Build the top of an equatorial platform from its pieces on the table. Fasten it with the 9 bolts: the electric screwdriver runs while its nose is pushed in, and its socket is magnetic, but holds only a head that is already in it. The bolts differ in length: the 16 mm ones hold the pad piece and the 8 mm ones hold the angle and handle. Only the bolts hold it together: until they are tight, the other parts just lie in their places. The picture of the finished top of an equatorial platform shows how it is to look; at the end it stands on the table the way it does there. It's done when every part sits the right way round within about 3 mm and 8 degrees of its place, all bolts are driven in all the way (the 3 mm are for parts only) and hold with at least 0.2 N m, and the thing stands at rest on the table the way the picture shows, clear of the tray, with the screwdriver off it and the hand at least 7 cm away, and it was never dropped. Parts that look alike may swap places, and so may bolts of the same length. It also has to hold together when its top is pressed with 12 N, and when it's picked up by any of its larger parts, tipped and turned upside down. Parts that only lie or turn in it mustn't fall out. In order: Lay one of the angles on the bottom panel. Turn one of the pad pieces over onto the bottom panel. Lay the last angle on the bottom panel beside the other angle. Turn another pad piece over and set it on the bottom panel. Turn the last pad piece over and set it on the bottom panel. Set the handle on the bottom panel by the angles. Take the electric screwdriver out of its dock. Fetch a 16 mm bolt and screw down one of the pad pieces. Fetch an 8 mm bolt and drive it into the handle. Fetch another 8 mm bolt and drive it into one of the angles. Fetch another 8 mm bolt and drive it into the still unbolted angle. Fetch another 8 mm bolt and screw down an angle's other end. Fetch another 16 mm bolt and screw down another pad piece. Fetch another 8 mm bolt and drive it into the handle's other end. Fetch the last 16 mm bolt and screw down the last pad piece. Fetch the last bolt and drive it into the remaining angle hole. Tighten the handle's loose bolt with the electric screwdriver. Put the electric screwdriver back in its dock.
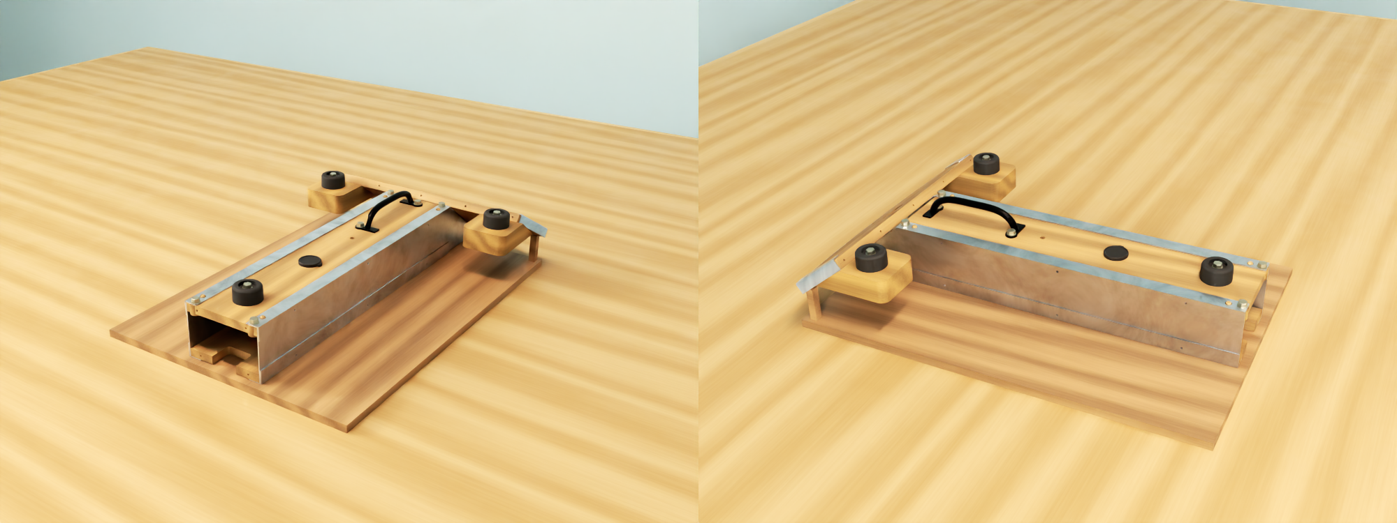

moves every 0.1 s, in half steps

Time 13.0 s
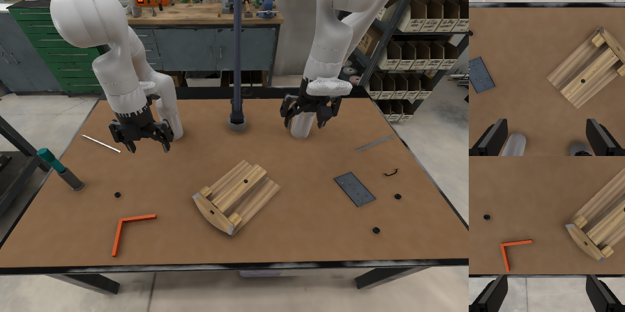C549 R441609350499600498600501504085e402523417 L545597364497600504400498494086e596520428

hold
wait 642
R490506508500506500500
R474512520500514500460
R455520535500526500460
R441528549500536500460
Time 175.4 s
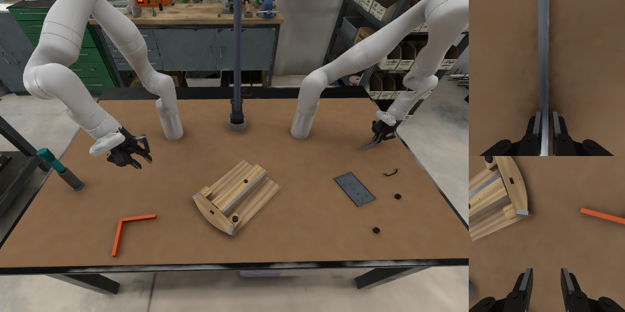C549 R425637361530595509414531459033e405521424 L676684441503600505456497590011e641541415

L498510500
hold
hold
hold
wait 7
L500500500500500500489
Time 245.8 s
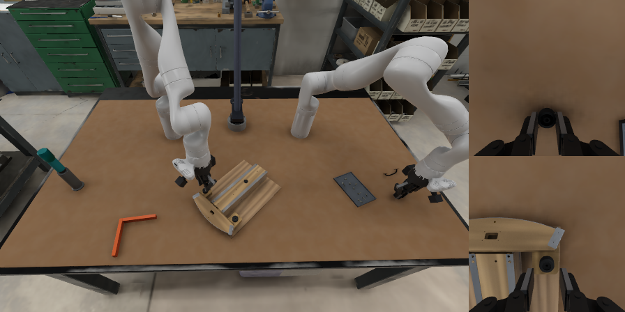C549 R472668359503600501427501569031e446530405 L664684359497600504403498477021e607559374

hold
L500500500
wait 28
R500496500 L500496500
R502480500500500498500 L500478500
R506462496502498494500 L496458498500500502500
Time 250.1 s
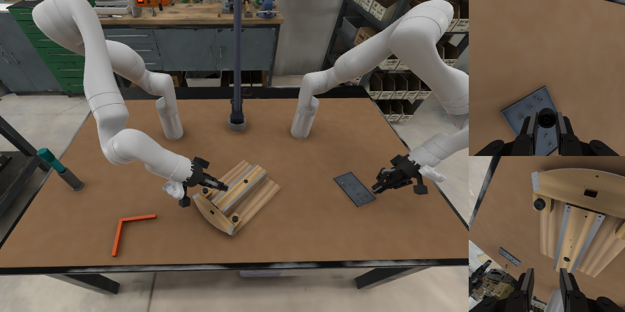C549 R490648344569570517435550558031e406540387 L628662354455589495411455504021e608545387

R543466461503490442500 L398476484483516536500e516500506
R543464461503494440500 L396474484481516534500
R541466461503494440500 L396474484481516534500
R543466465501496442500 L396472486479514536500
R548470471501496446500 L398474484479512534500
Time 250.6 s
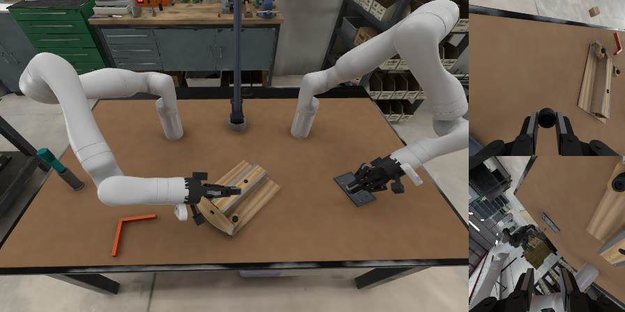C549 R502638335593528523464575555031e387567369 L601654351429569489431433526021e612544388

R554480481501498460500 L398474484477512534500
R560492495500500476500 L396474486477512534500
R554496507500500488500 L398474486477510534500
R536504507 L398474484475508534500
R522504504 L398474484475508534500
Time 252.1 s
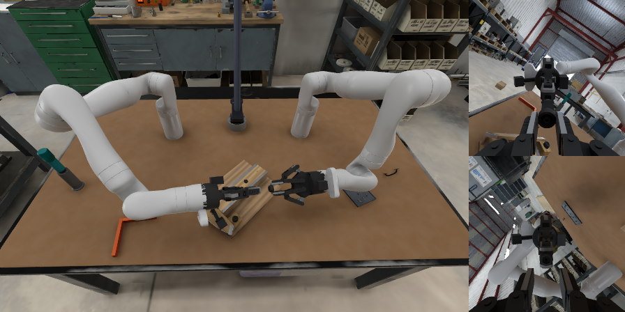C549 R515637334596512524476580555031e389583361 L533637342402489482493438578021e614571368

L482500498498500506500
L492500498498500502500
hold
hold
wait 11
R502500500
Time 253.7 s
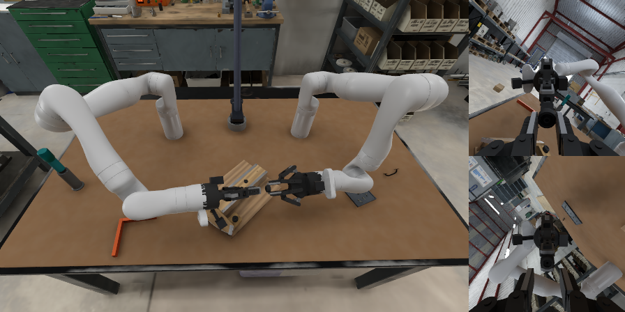C549 R515637334596512524476580555031e389583361 L532637342402488483494438578021e613573366

R512502502
R522504506500502500500
R526504508
R520504506
R518504506e504508496
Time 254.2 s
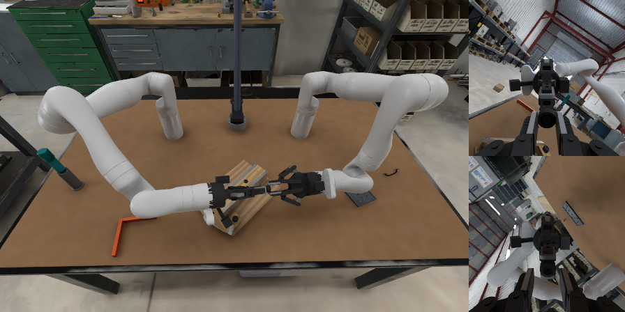C549 R520638335597512523477580555031e391583360 L532637342402488483494438578021e613573366

R516504504
R514502502
R510502502
hold
hold
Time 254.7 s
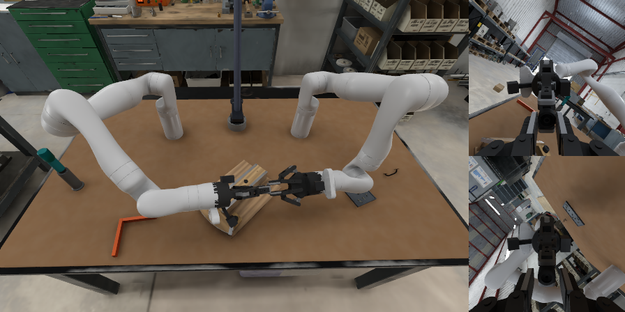C549 R523639336597512523477580555031e393585359 L532637342402488483494438578021e613573366

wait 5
R500500500500500500488
hold
hold
hold
R500500500500500500496
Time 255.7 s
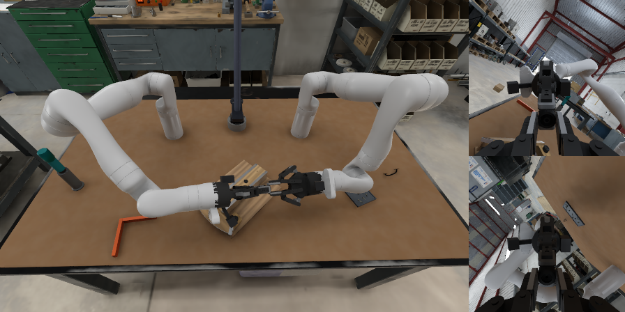C549 R523639336597512523477580555021e392585359 L532637342402488483494438578021e613573366

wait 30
L500500500500500500515
L500500500500500500512
hold
hold
hold
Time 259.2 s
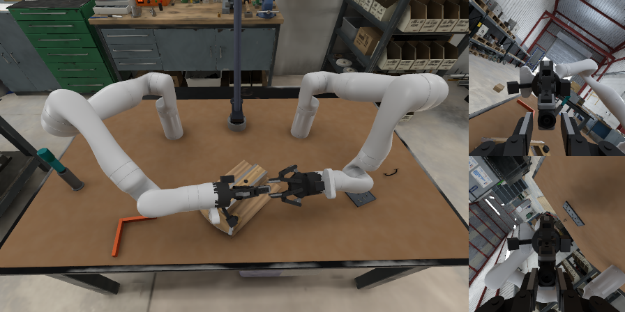C549 R523639336597512523477580555021e392585359 L532637342402488483494438578033e613573366

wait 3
L504500502
L522504506
L542506511500500498500
L562512517502502494500
R500500502500500502500 L576512521502506490476e530486518
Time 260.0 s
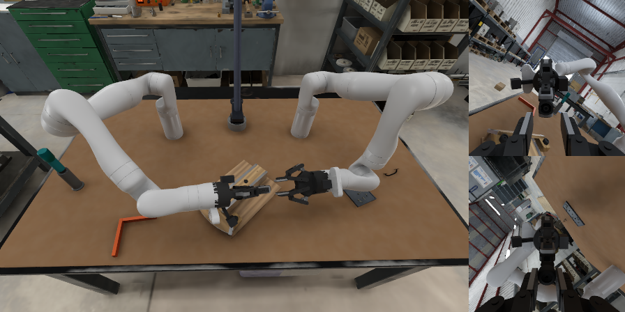C549 R523638336597512523477580555021e392585359 L540638344402490483493438578033e618573368

R502506510496500510500 L590516525504512482500
R502512522492500520500 L596518528506518474500
R505518540488500530500 L600520530506518470500
R505526552487498540500 L601520530505520468500
R505532560485496548500 L602520530505520466500
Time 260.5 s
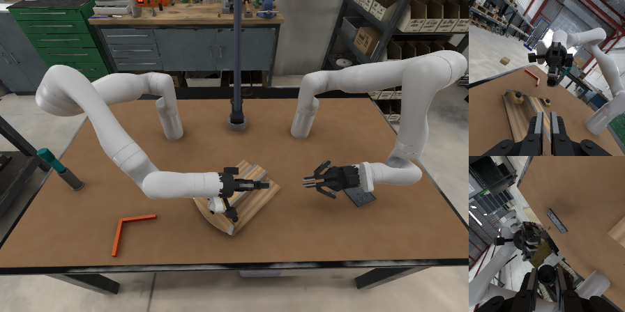C549 R524643344592533522460577549021e398569365 L565643351401512496489436576008e624564376

R503534560483496552500 L605522532507520466500
R503534562483496552500 L605522532507520466500
R503534560483496552500 L603520532507520468500
R503532558483496550500 L598520528505518468500
R503528554485496548500 L592522527506518470500
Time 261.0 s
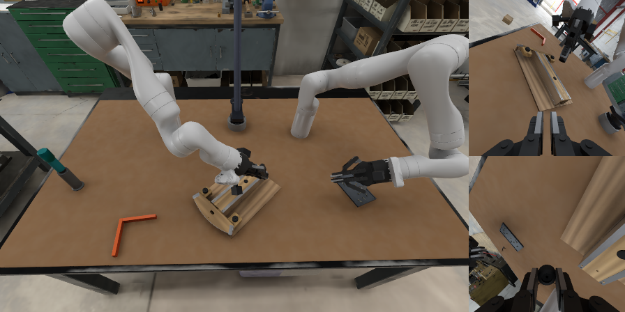C549 R525652360566573517427558537021e425541384 L592648359409541513482436575008e626559381

R503526550487496546500 L584518527506518472500
R503524548487496544500 L582518527506516472500
R501524550487494542500 L580516525506514474500
R503524550489494542500 L578516525506514474500
R503524548489496542500 L580516525506516474500
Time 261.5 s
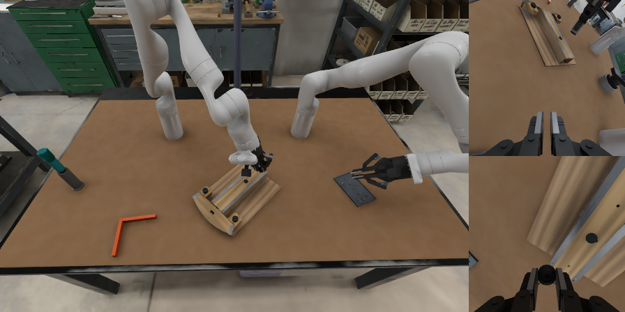C549 R525659373534594510409530528021e452532404 L613652366424560526476437574008e626558382

R503526548489496542500 L586516527506516472500e490502492
R501530548489494540500 L594518530505518468500
R501538538493496534500 L600520530505518466500
R500542524494498524500 L602520528505518466500
R498544512498498514500 L604520528507518466500
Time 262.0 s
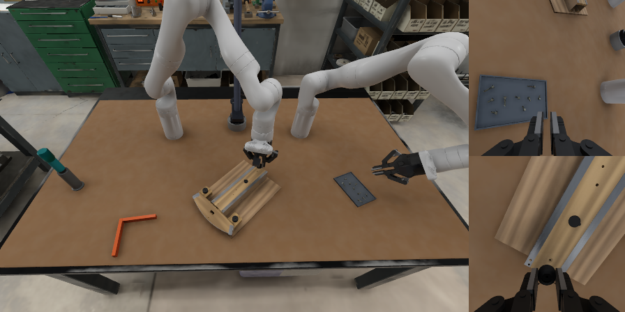C549 R525666383503600502403503524021e472536415 L637656373448576539470441575008e625559381

R500534506 L607520530507520464500
R500524500 L607520530505520464500
R500518500 L604520530505518466500
R500510500 L588530527506516470500
L564544517504512478500
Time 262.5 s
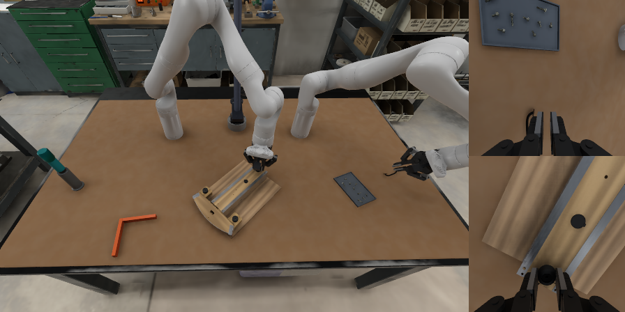C549 R525673383501600502403501524021e476539414 L663662381478584549466446577008e625561379

L536550509502508486500
L516542504
L502528498
L498518498
L500508500
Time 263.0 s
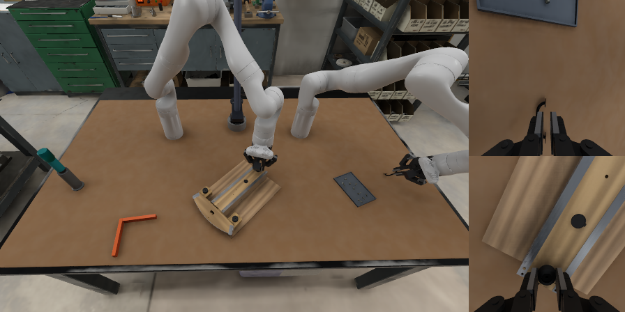C549 R525673383501600502403501524021e476539414 L667671383485585550465448578008e625565376

hold
L500502500
hold
hold
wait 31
R500502500
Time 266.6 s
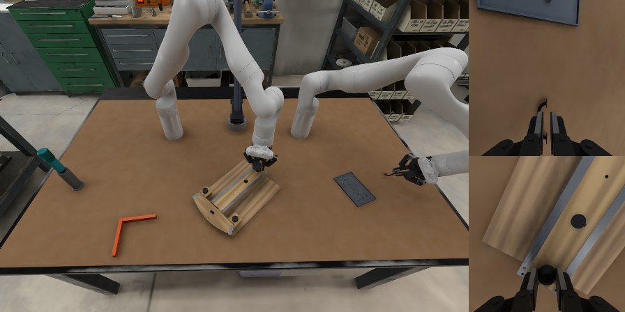C549 R525673383501600502403501524021e476539414 L668672383485585550465448578008e625565376

R498506500
R496512500
R498512500
hold
R500502500
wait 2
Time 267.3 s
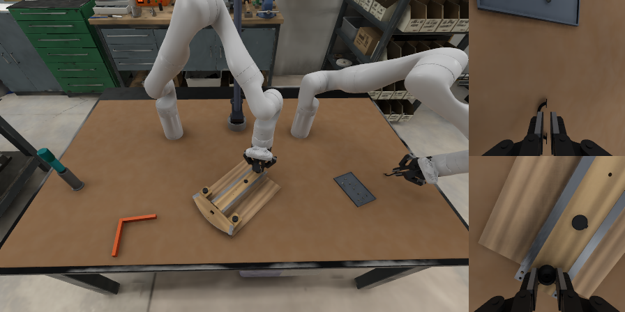C549 R525675383501600502403501523021e477540414 L668672383485585550465448578008e625565376

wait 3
R500500500500500500515
hold
R500500500500500500508
hold
hold
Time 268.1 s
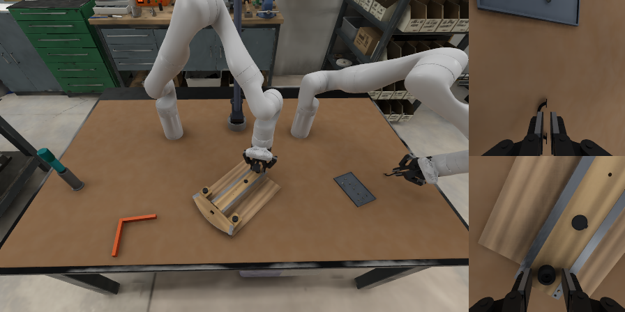C549 R525675383501600502403501524029e477540414 L668672383485585550465448578008e625565376

hold
hold
R500490500
R500476500
R500468500
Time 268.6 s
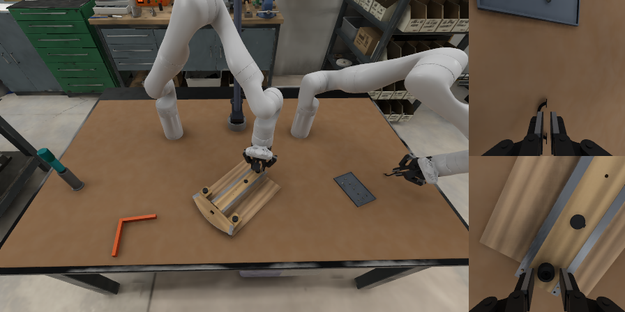C549 R525672383501600502403501524030e476539414 L668672383485585550465448578008e625565376

R500470500
R500480500
hold
hold
hold
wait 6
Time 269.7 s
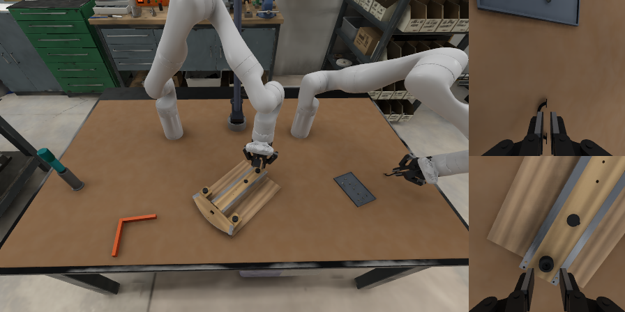C549 R525668383501600502403501524030e474537416 L668672383485585550465448578008e625565376

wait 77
L500502502
L496514506
L494524512
L492526514
L496522510500500498500
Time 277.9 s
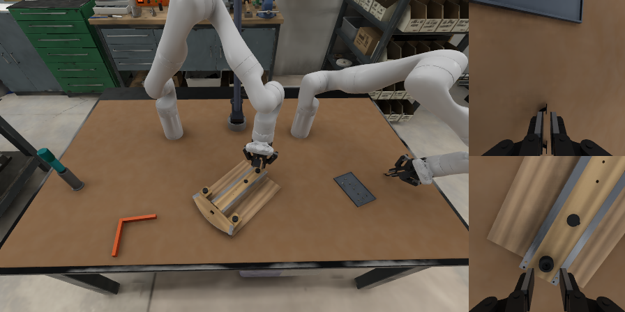C549 R525668383501600502403501524030e474537416 L667676385485585550465448578008e625566375

L496520510
L496518508
L496514508
L496512506
L498510506
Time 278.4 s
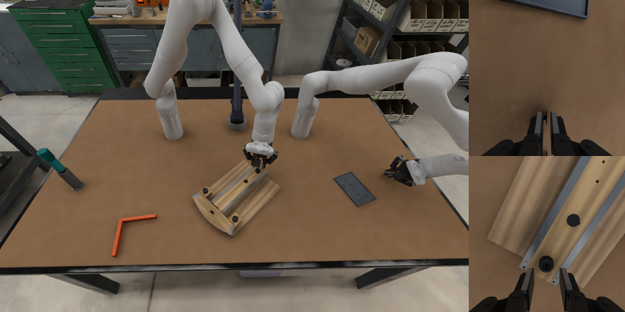C549 R525668383501600502403501524030e474537416 L666680387485585550465448578008e625567374

L500508506
hold
hold
hold
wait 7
L500500500500500500492
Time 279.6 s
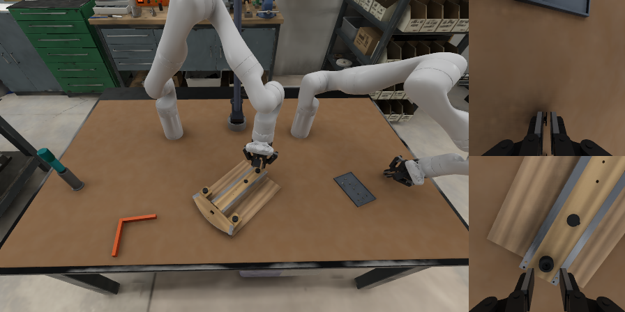C549 R525668383501600502403501524030e474537416 L666681388486585550465448578008e625567374

hold
hold
hold
hold
hold
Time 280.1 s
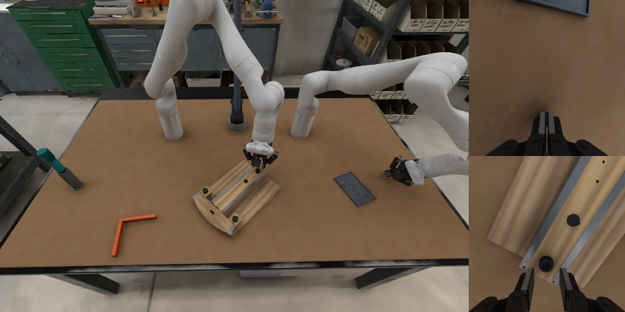C549 R525668383501600502403501524030e474537416 L666681388486585550465448578001e625567374

hold
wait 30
R500492498 L498492500
R500474496 L498474500
R504458482500500492485 L492452498498502504500
R511450458502496482500 L480438494498508510500
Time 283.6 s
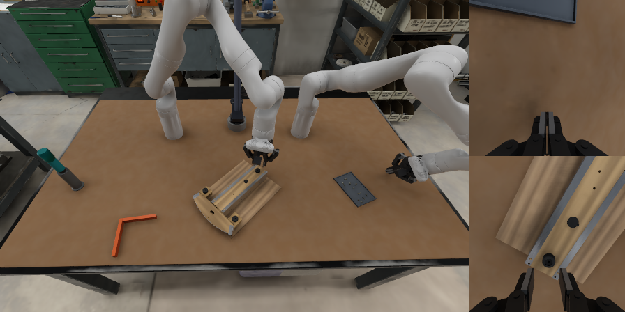C549 R525662381505600502403505523025e471535416 L664674388484585550467448579001e624564376

R513452432506494474500 L456438493494516520500
R519454416507492466500 L428450487490526530500
R519462410507492462500 L410462485487530538500
R523466408505492460500 L404468482485532542500
R525482420505494464500 L406470481483532542500
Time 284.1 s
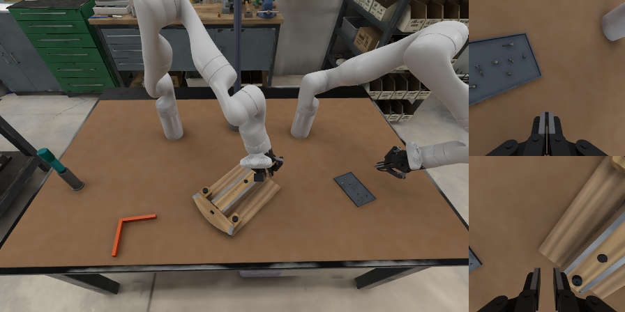C549 R531651359535593508407533517015e455535401 L645662384471584546504453588001e621553383

R527510442504496474500 L404472484479532542500
R528532470504498484500 L402476484475532542500
R524534490 L404478482473530540500
R514524496 L402482480471530540500
R510518504 L404484480469528539500
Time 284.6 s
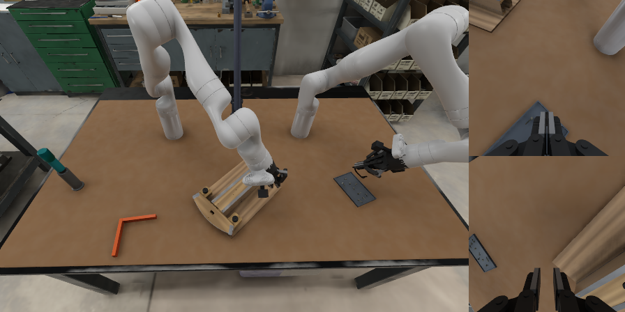C549 R536657353543589511410542516015e453542390 L621658380453580538543484589001e621547390

R506512502 L404488482469526539500
R502506502 L402492484467526539500
L402498484467526539500
L402502482465526539500
L402506482465526537500
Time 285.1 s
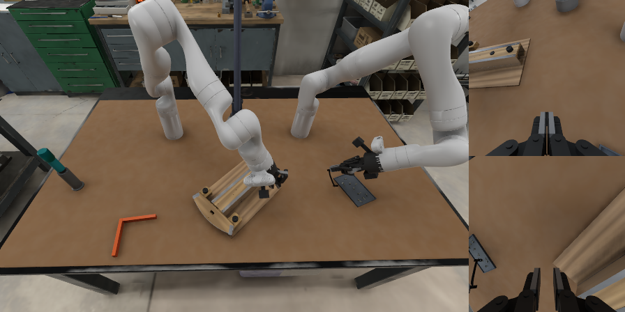C549 R537658353544589510411542516015e453543390 L597659375435570529563528573001e624546393

L402510482463524537500
L402514482463522537500
L402520484461520537500
L404520484459518535500
L408520481456514531500
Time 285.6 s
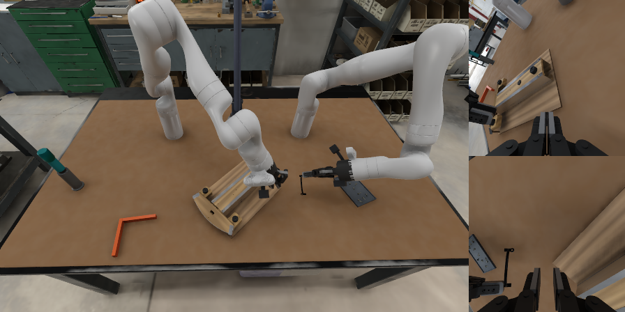C549 R537658353544589510411542516015e453542390 L571665369420556522560569541001e630553388

L412520481458512529500
L422520483462510525500
L438516487468506521500
L458510491476504514500
L474508494486502508500
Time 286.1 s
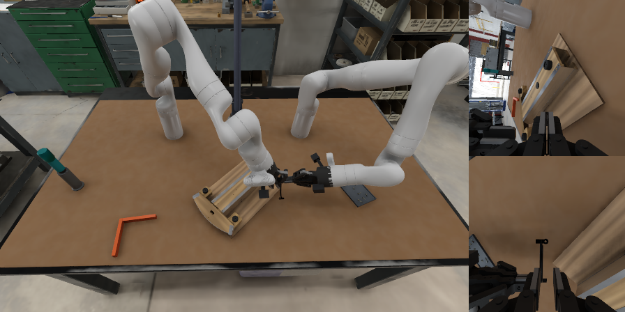C549 R537658353544589510411542516015e453542390 L554670365412546514547587514001e636564383

L484506496492500504500
L488504498494500504500
hold
L500502500
hold
hold
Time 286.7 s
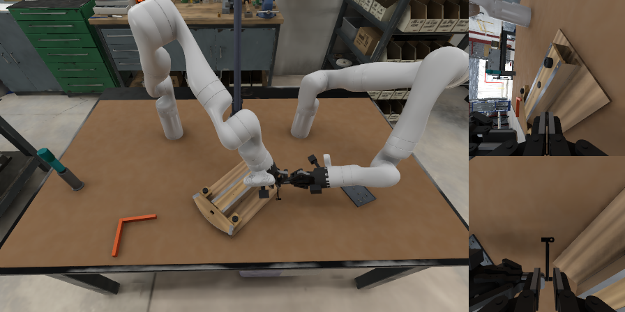C549 R537658353544589510411542516015e453542390 L552671365411544513546588511001e637566382

hold
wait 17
R504512502
R510524504500500498500
R512530506
R512522502
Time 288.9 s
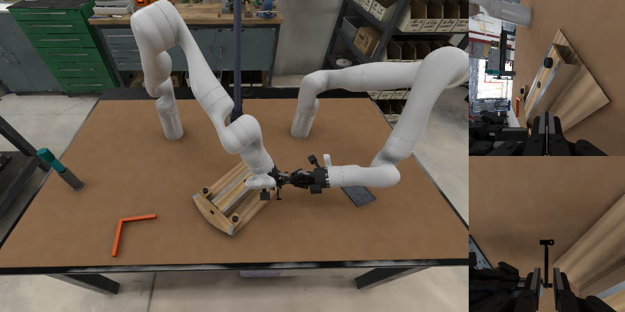C549 R538663354544589511411542516015e455544388 L552671365411544513546588511001e637566382

R510518502
R508518504502500500500
R506512502
R506510500
hold
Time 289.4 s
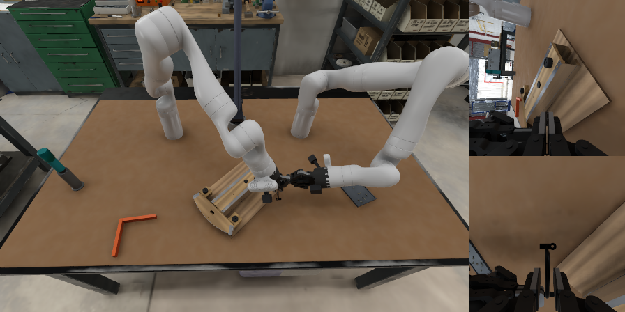C549 R540667354544589511411542517015e457547387 L552671365411544513546588511001e637566382

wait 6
R500500500500500500485
hold
hold
hold
hold
hold
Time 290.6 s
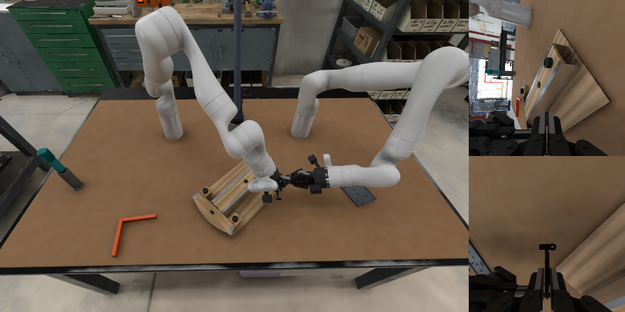C549 R540667354544589511411542517004e457547386 L552671365411544513546588511001e637566382

hold
hold
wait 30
L500500500500500500514
L500500500500500500504
hold
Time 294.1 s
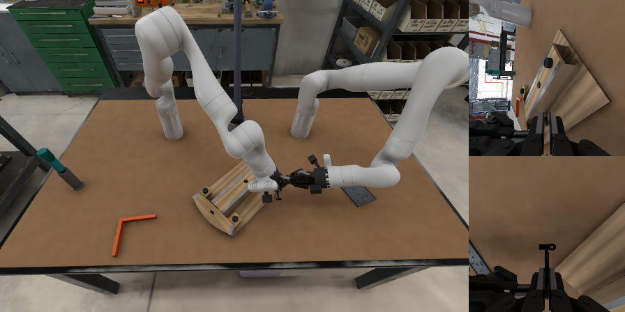C549 R540667354544589511411542517004e457547386 L552671365411544513546588511015e637566382

hold
hold
hold
L502500500
L514494498
L532488493
